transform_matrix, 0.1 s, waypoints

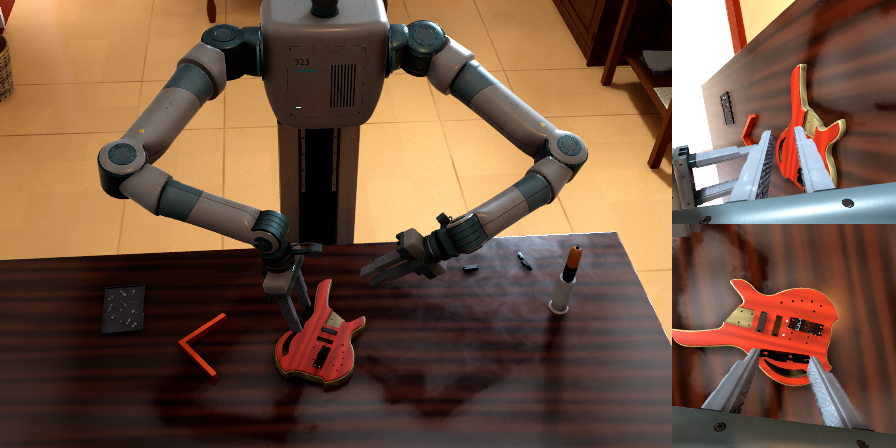R 608 -86 123, 5 24 -97, 95 -32 -3, 63. L 533 82 160, -17 -74 -65, 2 66 -75, 28. Base. Camera 1805 -134 1547, -72 7 -69, 8 100 3
right matrix: 0.315 0.948 0.054 0.608 0.917 -0.319 0.239 -0.086 0.244 -0.026 -0.970 0.123; gripper: 0.063
left matrix: -0.985 0.019 -0.173 0.533 0.142 0.660 -0.738 0.082 0.100 -0.751 -0.653 0.160; gripper: 0.028
base: 0.000 0.000 0.000

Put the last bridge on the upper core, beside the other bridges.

right matrix: 0.400 0.916 0.021 0.644 0.915 -0.401 0.040 -0.067 0.045 0.004 -0.999 0.078; gripper: 0.053
left matrix: -0.988 -0.038 -0.149 0.499 0.063 0.785 -0.616 0.172 0.140 -0.618 -0.774 0.141
